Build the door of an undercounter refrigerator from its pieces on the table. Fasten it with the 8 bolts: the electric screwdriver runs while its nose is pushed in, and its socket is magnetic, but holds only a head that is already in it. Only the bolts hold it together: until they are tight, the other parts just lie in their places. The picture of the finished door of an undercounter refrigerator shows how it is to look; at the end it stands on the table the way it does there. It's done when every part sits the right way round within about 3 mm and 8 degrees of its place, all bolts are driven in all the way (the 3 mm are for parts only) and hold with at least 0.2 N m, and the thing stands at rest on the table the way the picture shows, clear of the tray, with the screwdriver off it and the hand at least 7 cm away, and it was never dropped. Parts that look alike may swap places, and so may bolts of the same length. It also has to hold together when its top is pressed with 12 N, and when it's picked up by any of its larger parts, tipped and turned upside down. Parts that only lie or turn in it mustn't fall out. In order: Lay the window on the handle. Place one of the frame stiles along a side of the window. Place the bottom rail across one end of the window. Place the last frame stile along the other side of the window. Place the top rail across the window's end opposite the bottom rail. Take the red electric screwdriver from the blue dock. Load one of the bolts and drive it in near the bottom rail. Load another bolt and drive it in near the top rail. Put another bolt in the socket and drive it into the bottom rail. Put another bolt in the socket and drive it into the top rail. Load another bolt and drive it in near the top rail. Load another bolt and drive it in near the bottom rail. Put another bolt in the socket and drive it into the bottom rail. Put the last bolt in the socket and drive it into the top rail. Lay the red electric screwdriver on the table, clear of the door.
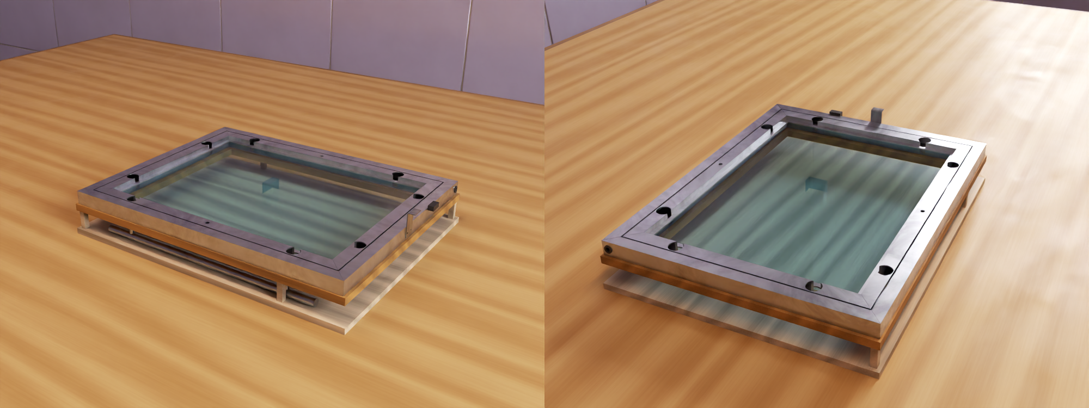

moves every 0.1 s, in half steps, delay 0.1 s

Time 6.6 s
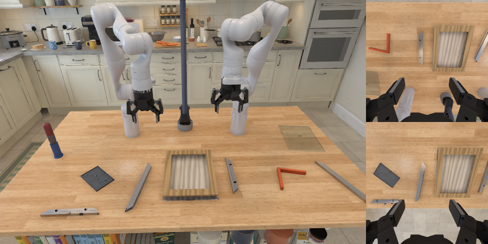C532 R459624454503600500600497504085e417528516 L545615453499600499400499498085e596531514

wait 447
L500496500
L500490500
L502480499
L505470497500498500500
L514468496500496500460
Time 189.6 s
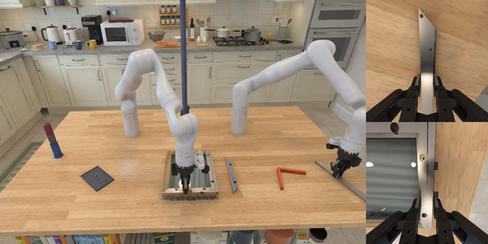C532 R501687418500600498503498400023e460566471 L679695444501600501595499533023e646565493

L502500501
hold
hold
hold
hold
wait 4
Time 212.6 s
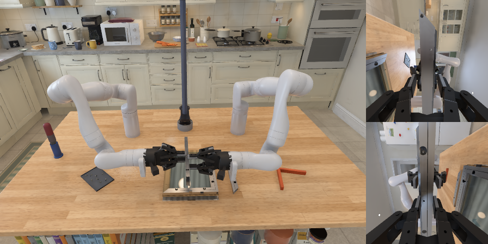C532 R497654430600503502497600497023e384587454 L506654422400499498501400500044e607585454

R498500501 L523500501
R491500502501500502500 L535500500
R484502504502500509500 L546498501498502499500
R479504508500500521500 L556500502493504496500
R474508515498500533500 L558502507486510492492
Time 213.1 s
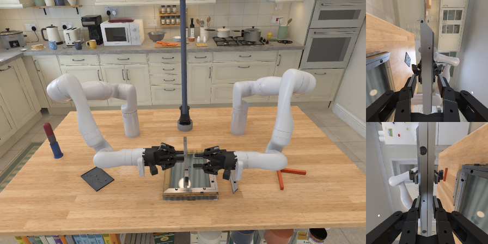C532 R495654430600508502492600497023e384582457 L514654422400500499500400501044e612584456

R468510522499500546500 L551504511477516487500
R467516528500500556500 L543506515467522484500
R470518531499500565500e598364590 L532504520460528480500
R471520533499498565500e632374596 L525506520454532478500
R472518529500498563500e643398593 L519504520454532478500
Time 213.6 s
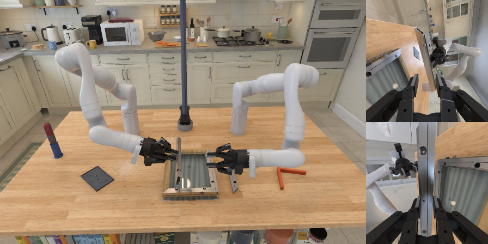C532 R487658437586551502449586497023e403550477 L526655426402515514489405529036e612577460

R474518525499500558500e634424589 L518506518458532481500
R478518525498500554500e620446580 L516504515461530484500
R478518525499500552500e608462572 L516508515465530485500
R479518523500500550500e599476565 L514506515467528486500
R479520521500500548500e595486558 L514506515468528488500
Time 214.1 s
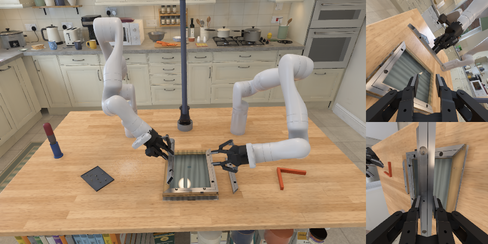C532 R481663444552585501415552497023e432537497 L531656430412538530489424564036e606570463

R479522521500498548500e596496550 L515506513468528488500
R479522521500498548500e599504547 L514508515468530488500
R479528521498500548500 L516506515462534488500
R481538521499500546500 L522510517458540487500
R485540516499498537500 L523510520456546487500
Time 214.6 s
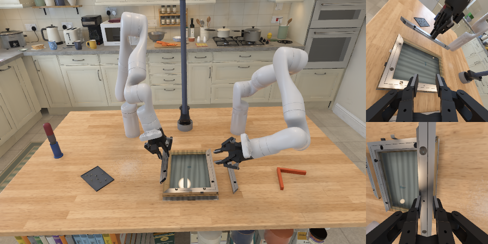C532 R475669449514599501401514497023e454538507 L535658434427557537504449586036e601563467

R488536511500498527500 L525512522456548487500
R494528507 L525512520456548487500
R499520504500500506500 L523512520458550487500e479462533
R500510500 L523512520460552488500
L523512520462552488500
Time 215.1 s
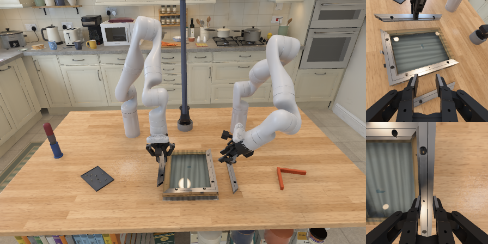C532 R473676451498600501400498496023e463542507 L541661440451579538540482590036e595554475

L523512520462552488500
L526514518464552487500
L526514518466554488500
L524514518466556488500
L526514518468556488500
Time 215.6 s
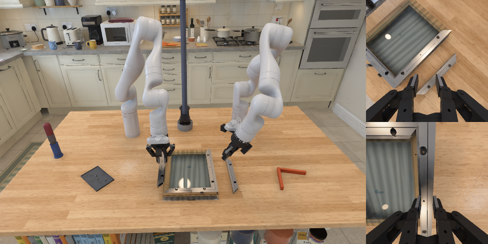C532 R473676451498600501400498496023e463542507 L548664445476593527578502562036e590544485

L523514520469556486500
R500500500 L524516518471554487500
L520518517472554488500
L519524514479546487500
L514528510482536490500
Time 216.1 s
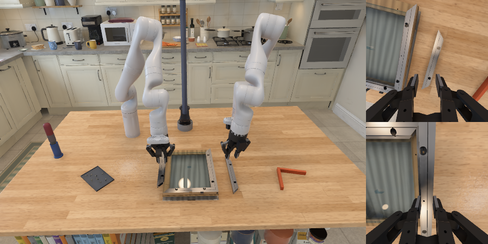C532 R473677451498600501400498496023e463542507 L554669450496600509599503515036e586538495

L510532507487524494500
L507530504491514495500
L503524503
L501518502498502499500
L500510500
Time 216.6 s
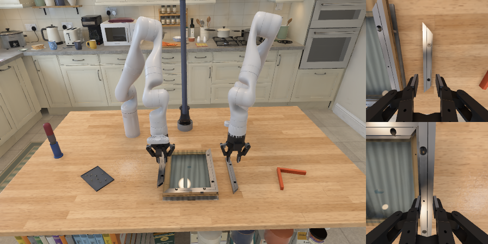C532 R473677451498600500400498496023e463542507 L556677451501600501600499499036e584538494

hold
hold
hold
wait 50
R502502501
R504508499
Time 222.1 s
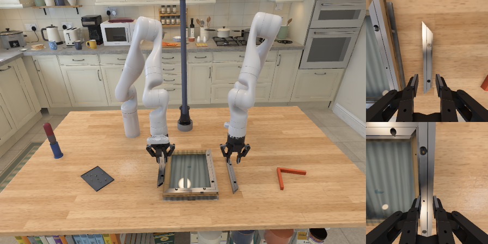C532 R473677451498600500400498496023e463542507 L556677451501600500600499499036e584539494

R508516500
R513522500
R515526500
R515530500499500498500
R513528500
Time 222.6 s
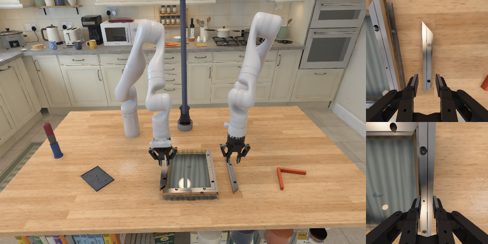C532 R476683451498600500400498496023e466545504 L556677451501600500600499499036e584539494

R508524500
R504516499
R502512501
R502506501
hold
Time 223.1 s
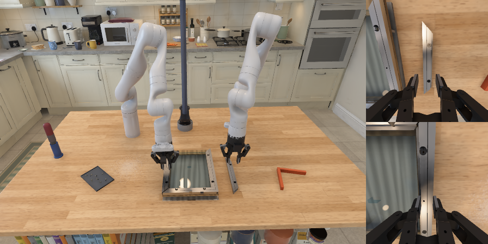C532 R478686451499600500400499496023e468547502 L556677451501600500600499499036e584539494

R502506501
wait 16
R502504501
R504504499
R506504500
R506504500
R508504500
R508504500
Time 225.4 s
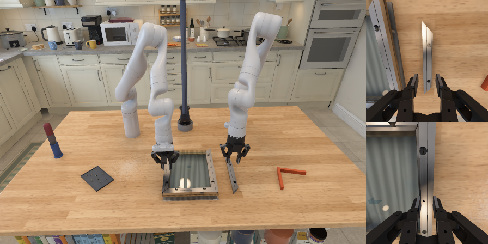C532 R478686451499600500400499497023e468547502 L556677451501600500600499499036e584539494

R506504500
R508502500
hold
hold
R506504500
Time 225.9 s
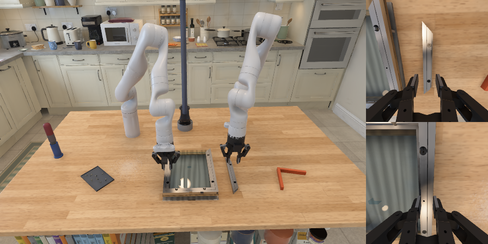C532 R479687451498600500400498496023e469548502 L556677451501600500600499499036e584539494

R504506499
hold
R502506501
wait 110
L500504500
L500514500
L499528502
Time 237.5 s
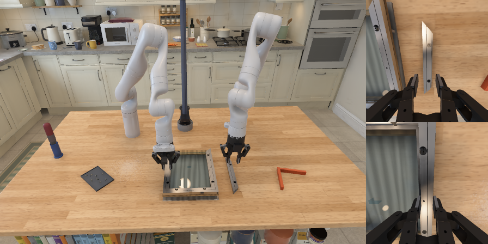C532 R479687451498600500400498496023e469547502 L556678451501600500600499499036e584539493

L499544502
L499554502500500500500e494528458
L499556502
L498546501
L499532502500500500500
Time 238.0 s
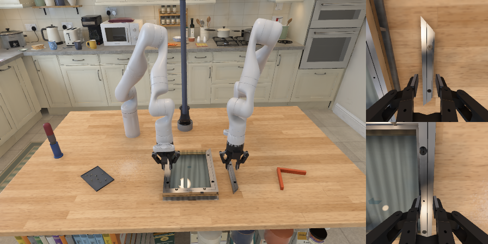C532 R479687451498600500400498496023e469547502 L556690451501600501600499499036e581545484

L500520500
L501512498
L500508500
hold
L500502500
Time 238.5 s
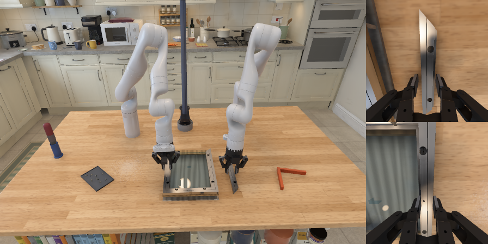C532 R479687451498600500400498496023e469547502 L556695452501600501600499499036e580547481

hold
L500500500500500500464
L500500500
hold
hold
hold
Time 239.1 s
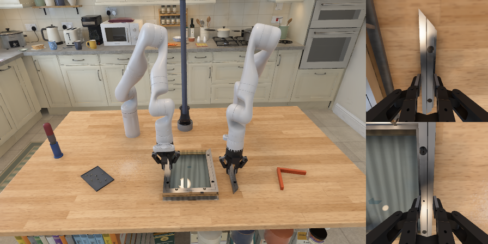C532 R479687451498600500400498496023e469547502 L556695452501600501600499499023e580547481

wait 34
R502506501
hold
hold
hold
hold
hold
hold
hold
hold
hold
hold
hold
hold
hold
hold
hold
hold
hold
hold
hold
hold
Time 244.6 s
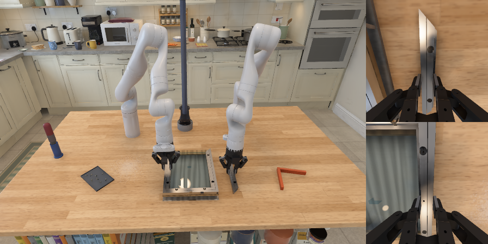C532 R479687451498600500400498496023e469547502 L556695452501600501600499499022e580547481

hold
hold
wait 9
L500498500
R500502500 L500492500
R500500500500500500515 L500480500
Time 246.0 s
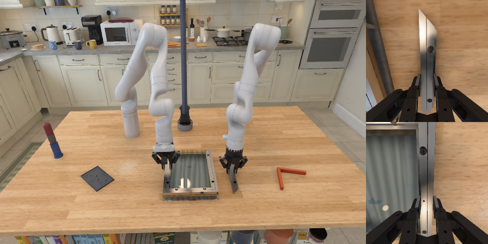C532 R479687451498600500400498496023e469547502 L556695452501600501600499499022e580547482

L500464500
L500450500
L494436505500504500500
R500496500 L486426511500512500500
R500490500 L475422520501522498500
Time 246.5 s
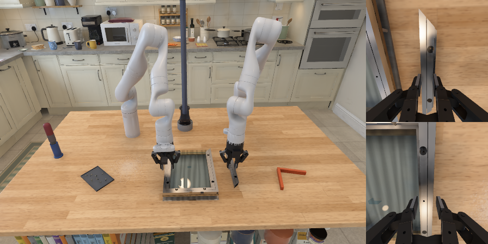C532 R479687451498600500400498496038e469547502 L555682452501600500600499497022e583539492

R498480499 L464424531501532496500
R496468501 L447428543501544496500
R491458502502498501522 L437434550501554496500
R476452503508496502500 L431444556501560496500
R457452506511494505500 L428454558501564496500
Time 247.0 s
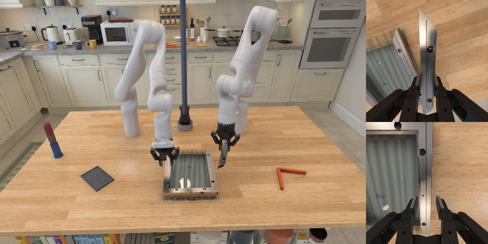C532 R477679451498600501400498495038e464543506 L543663462504600499592496461022e582532507

R432462511515492507500 L425468561502566499500
R416472514519490508500 L423482560502566501500
R401478518522488509500 L423498562502568501500
R396480519524486509500 L423514562502568501500
R392486520526486510500 L425530561502566501500e467520459
